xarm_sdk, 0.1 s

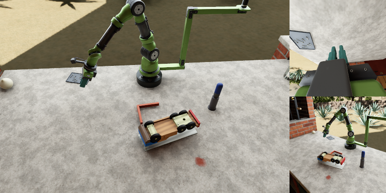R 144 -400 874, 4 -46 -89, 99 12 -2, 12. Camera 1060 -115 1685, -70 6 -71, 7 100 1
arm.set_servo_cartesian([143.9, -399.9, 874.2, -178.7, 27.4, 97.5])
arm.set_gripper_position(111)

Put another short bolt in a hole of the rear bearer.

arm.set_servo_cartesian([93.2, -410.2, 866.6, -178.8, 32.5, 94.4])
